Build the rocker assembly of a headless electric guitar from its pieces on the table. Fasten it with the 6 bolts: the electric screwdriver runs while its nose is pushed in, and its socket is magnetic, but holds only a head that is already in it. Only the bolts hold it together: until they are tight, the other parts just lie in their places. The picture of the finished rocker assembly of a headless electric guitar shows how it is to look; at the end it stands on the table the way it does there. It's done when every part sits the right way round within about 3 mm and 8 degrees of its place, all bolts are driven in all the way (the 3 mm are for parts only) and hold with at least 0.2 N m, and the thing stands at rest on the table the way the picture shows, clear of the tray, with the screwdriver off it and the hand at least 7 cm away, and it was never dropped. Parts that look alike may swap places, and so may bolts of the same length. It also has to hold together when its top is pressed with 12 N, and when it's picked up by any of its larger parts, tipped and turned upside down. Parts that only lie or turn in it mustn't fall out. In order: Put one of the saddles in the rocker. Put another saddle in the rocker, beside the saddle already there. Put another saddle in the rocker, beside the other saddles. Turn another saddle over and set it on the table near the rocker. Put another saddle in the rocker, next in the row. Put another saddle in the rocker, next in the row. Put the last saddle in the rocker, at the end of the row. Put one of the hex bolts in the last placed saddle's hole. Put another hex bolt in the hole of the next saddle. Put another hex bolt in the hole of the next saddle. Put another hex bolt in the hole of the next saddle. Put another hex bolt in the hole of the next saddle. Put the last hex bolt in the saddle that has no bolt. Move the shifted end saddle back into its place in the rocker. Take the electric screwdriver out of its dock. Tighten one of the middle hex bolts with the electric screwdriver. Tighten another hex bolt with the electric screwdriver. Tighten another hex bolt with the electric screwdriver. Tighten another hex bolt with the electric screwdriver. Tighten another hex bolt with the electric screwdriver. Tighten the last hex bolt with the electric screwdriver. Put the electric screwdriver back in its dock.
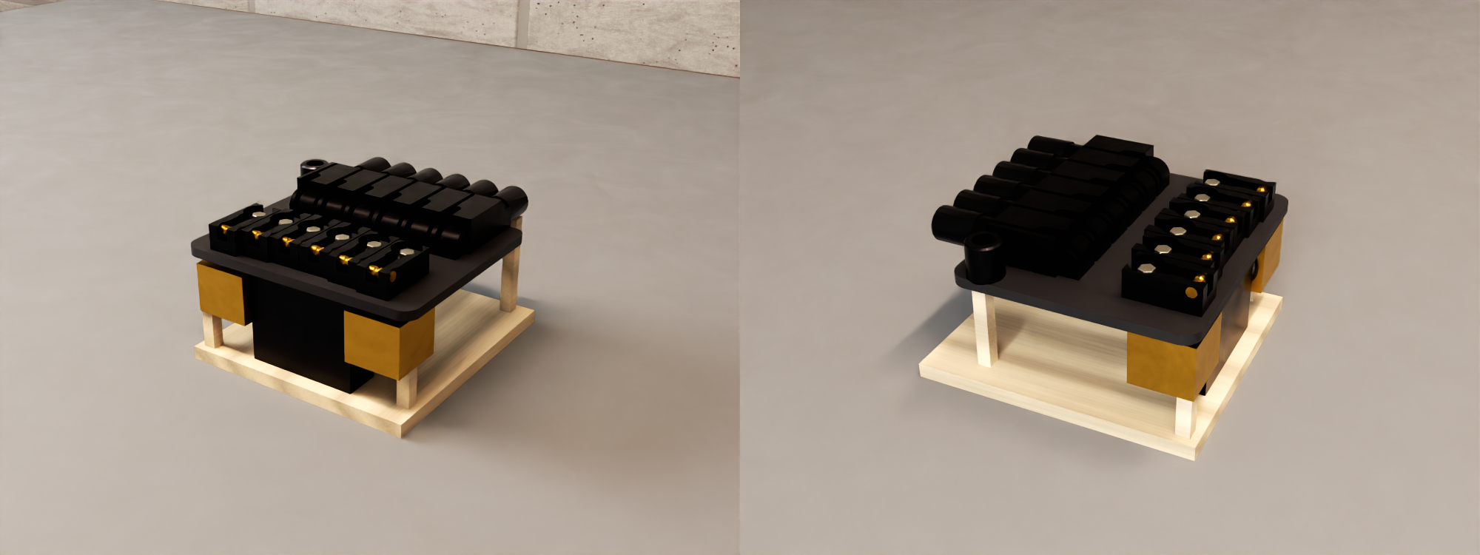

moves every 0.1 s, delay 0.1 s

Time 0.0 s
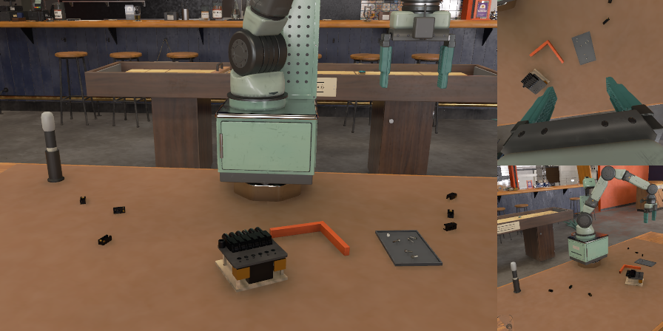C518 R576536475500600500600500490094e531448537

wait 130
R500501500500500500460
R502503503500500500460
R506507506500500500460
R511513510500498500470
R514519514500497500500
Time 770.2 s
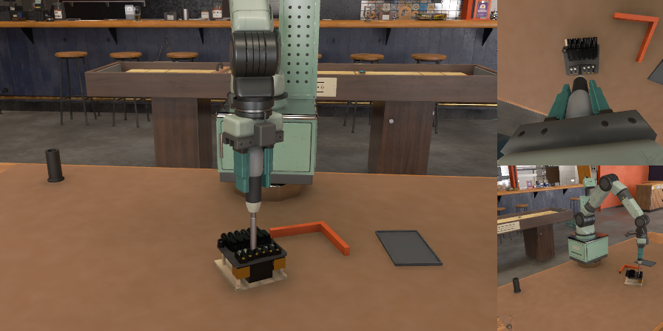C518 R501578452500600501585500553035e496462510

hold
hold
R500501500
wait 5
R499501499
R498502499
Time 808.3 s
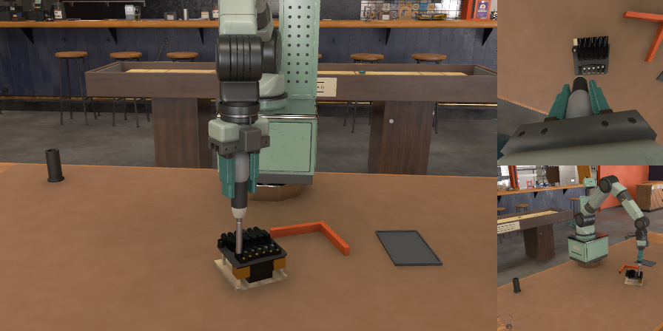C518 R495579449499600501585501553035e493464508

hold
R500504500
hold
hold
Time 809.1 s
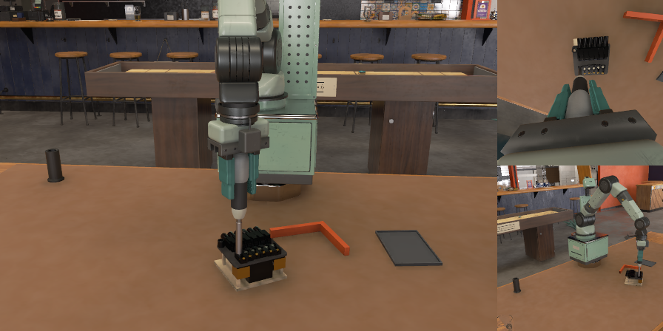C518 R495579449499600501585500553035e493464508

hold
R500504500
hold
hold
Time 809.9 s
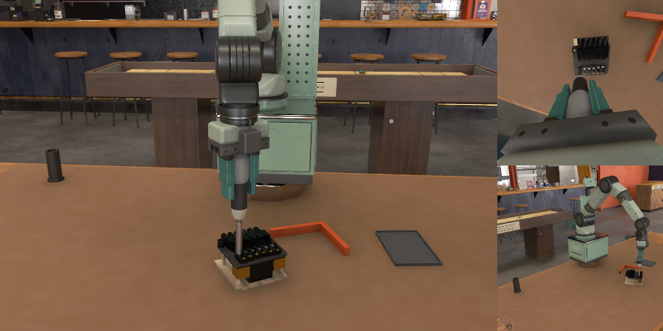C518 R495580449499600501585500553035e493464508

R500504500
R500504500
hold
hold
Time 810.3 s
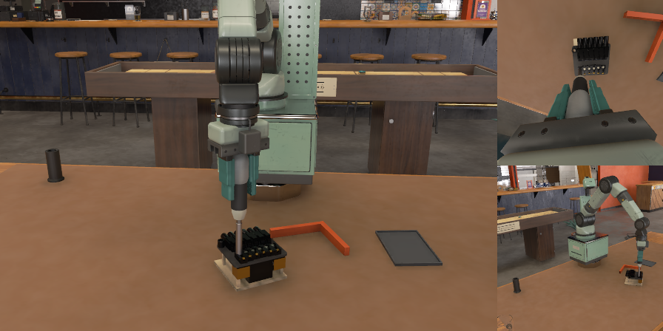C518 R495580449499600501585500553035e493465508

hold
hold
hold
R500504500
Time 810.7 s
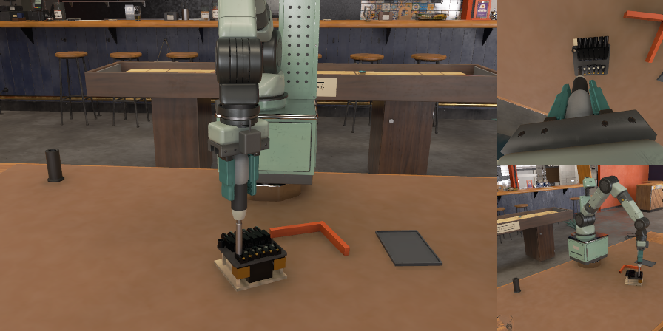C518 R495580449499600500585500553035e493464508

hold
hold
R501504500
hold
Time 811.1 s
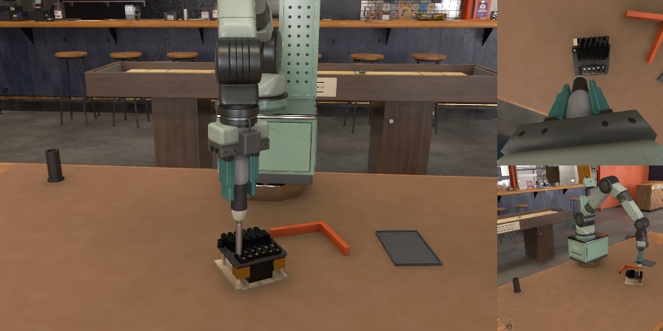C518 R495580449499600501585500553035e493465508

hold
hold
R500504500
hold
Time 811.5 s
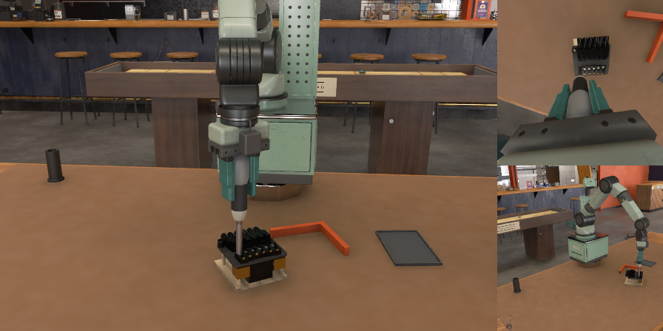C518 R495580449499600501585500553035e493465507

hold
hold
hold
hold
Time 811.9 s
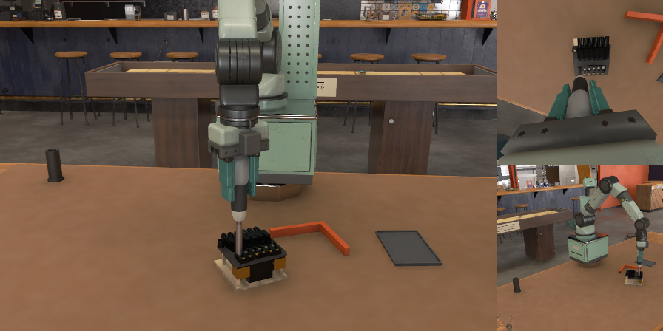C518 R495580449499600501584500554035e493465507

hold
hold
hold
hold
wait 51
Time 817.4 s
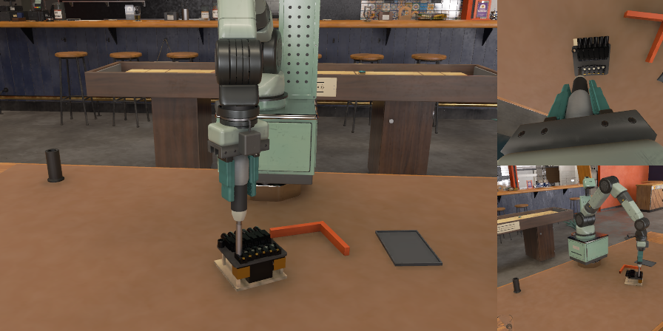C518 R495580449499600501585500553035e493465507

hold
hold
hold
hold
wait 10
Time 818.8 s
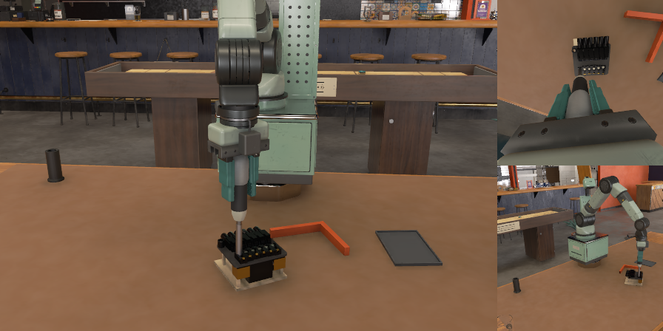C518 R495580449499600501585500553035e493465507

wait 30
R501502500
R500497501
R500490501
R497482503
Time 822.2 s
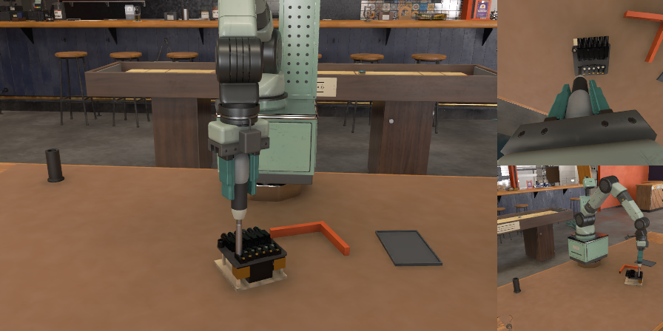C518 R495579449500600500585500553035e493464508

R493476507
R484476516
R476482525
R467486533
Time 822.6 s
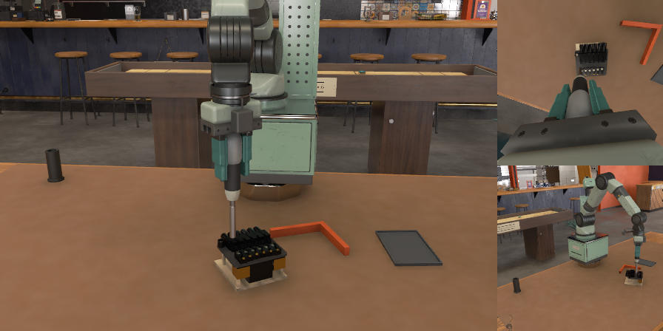C518 R489570455500600500585500553035e490457516

R462489537
R460492540
R461495540
R459497542
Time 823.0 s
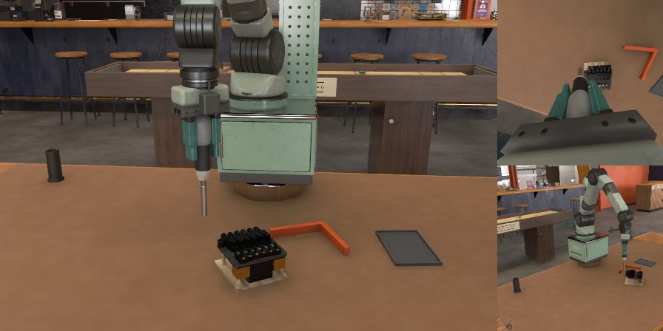C518 R476567469500600500585500553035e486452525

R461498541
R460498542
R460498541
R461498539
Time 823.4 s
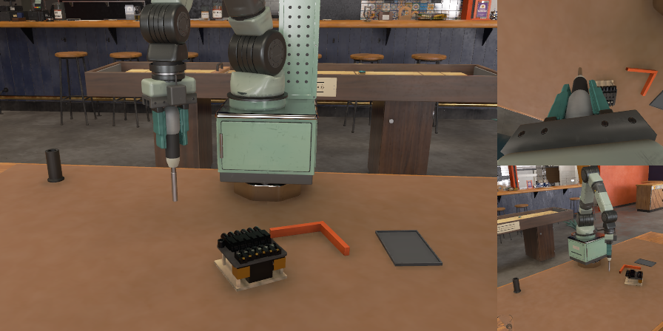C518 R457567488500600500585500553035e480448538

R460498540
R460498540
R459498541
R460497540
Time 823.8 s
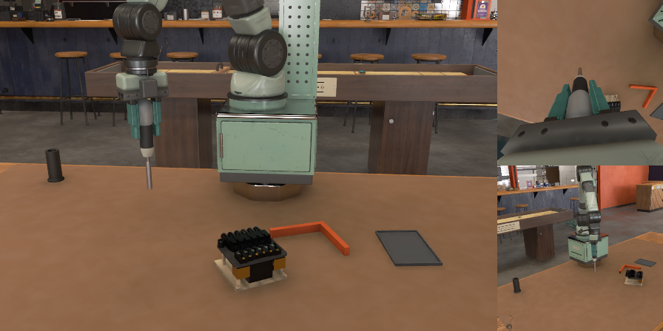C518 R443566502500600500585500553035e476446544

R459497542
R459497542
R459498541
R458498541
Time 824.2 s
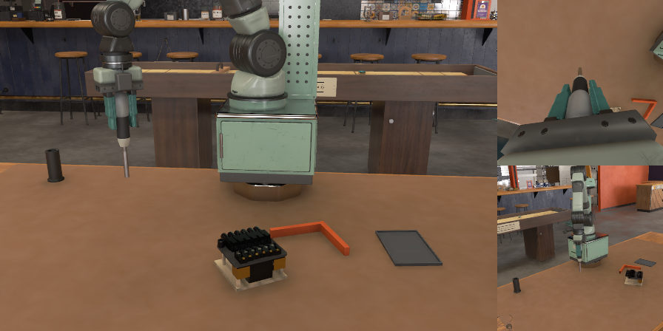C518 R426565519500600500585500553035e471446552

R458498541
R459498542
R460498540
R460499540
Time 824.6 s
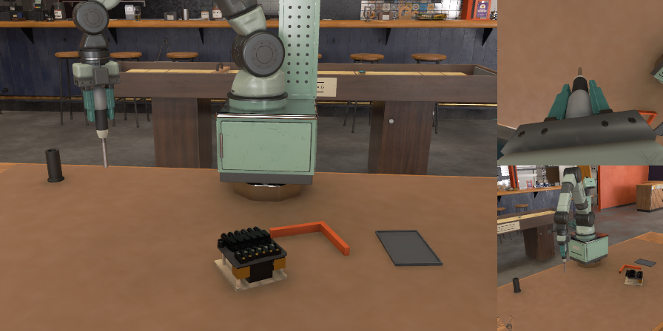C518 R409565536500600500585500553035e463449558

R460498540
R461498540
R459497542
R459498542
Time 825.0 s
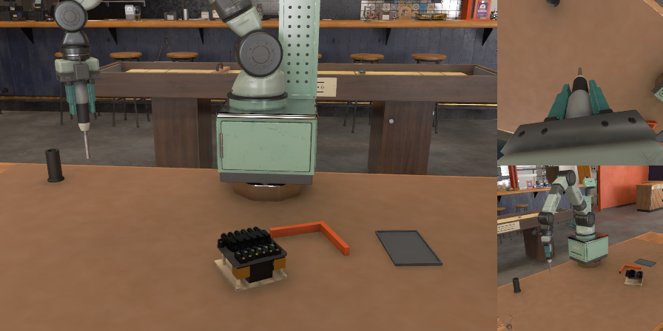C518 R390564555500600500585500553035e452454566

R460498540
R459499541
R459499542
R460500540
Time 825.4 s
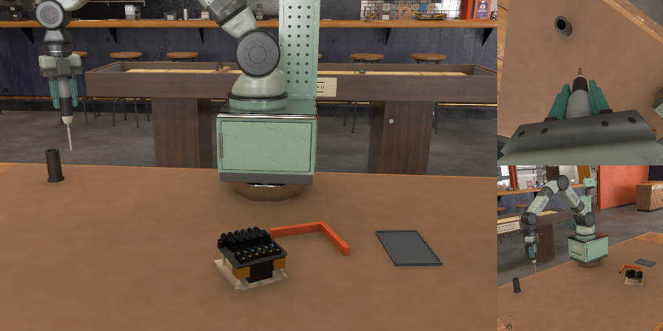C518 R376564569500600500585500553035e445460572

R461500539
R465501535
R470502531
R476505524
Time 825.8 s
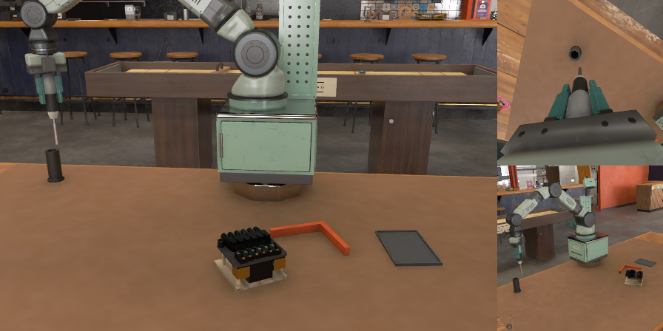C518 R361564585500600500585500553035e435470579

R483510517
R491520509
R497529503
R500537500
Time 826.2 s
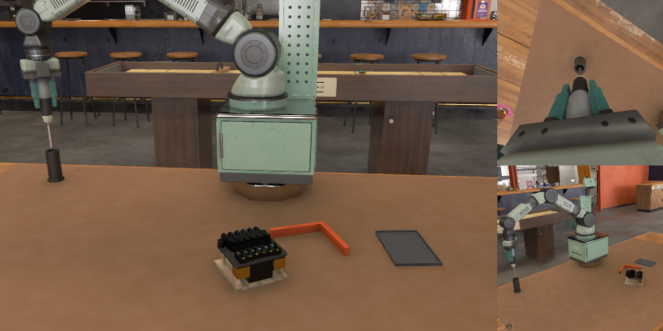C518 R354572591500600500585500553035e428480583

R501540500
R501536500
R501529499
R500521500
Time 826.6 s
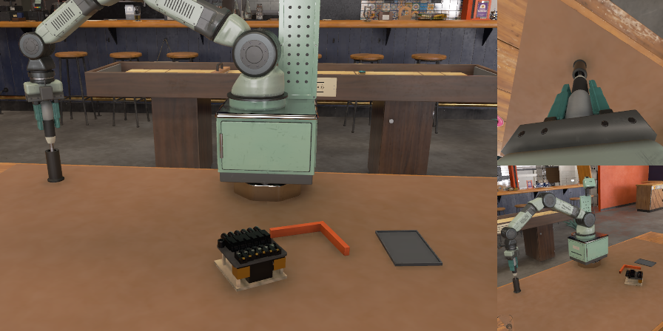C518 R355587590500600500585500553035e425487584

R500515500
R500510501
R500506500
hold
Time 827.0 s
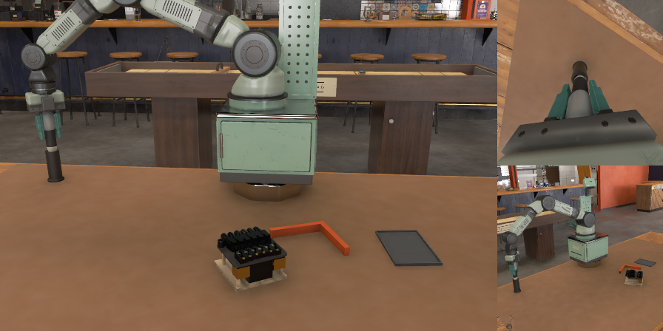C518 R355592591500600501585500553035e423489584

hold
hold
R500500500
hold
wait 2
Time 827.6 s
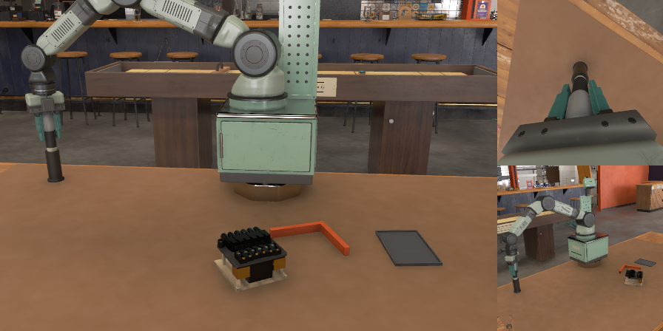C518 R354593591500600501585500553035e423490584

R501500500500500500521
hold
hold
hold
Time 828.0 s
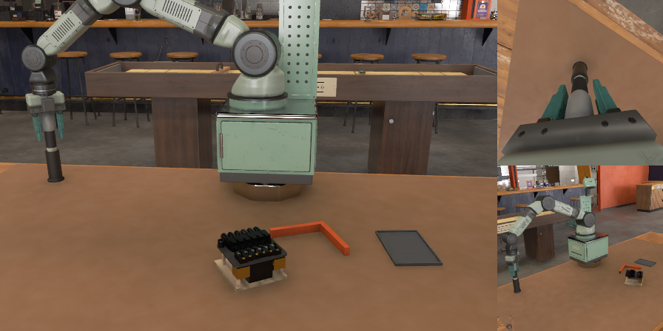C518 R355593591500600501585500553055e423489584

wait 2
R500499500
R500495500
R499488500
R499481500
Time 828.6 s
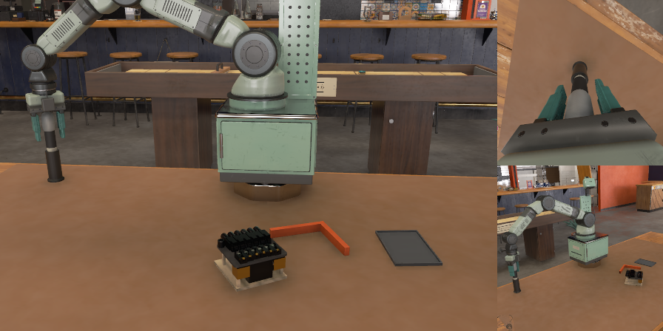C518 R355592591500600501585500553056e423489584

R499472500
R500465499
R500462499
R500463499
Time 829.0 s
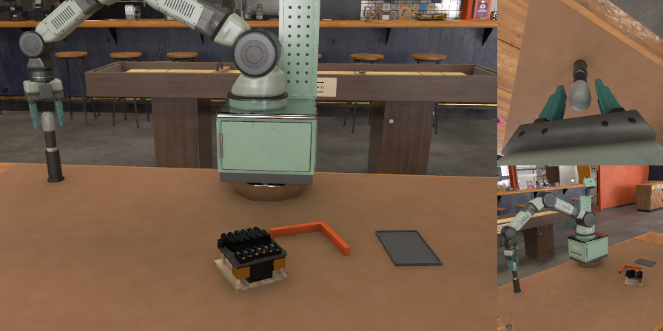C518 R355582591500600501585500553056e426484584

R499468501
R496473504
R493478507
R491483509
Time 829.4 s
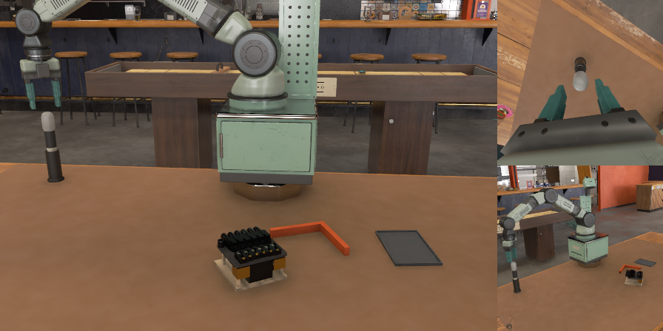C518 R354567591500600501585500553056e429479584

R491488508
R492493506
R495497504
hold
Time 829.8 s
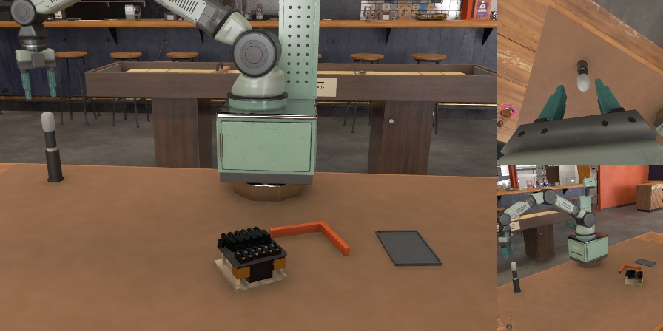C518 R350562594500600501585500553056e428481585

hold
R500500500
hold
hold
